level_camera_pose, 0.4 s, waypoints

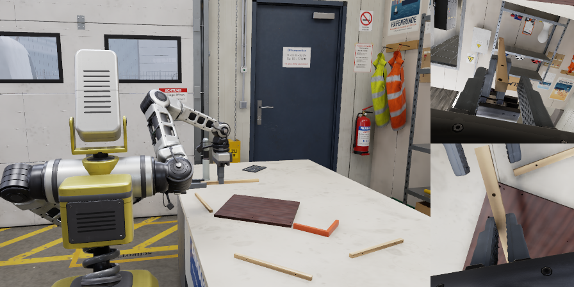R 22 393 1356, 0 100 0, -22 0 98, 11. L -51 401 1341, 98 1 22, -22 0 98, 40. Base. Camera 1301, 0 17 98, 100 0 0
R506598589500600500478500598011 L487600585598501522478500598040 B500500500

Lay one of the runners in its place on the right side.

R506598589500600500478500598000 L471600582
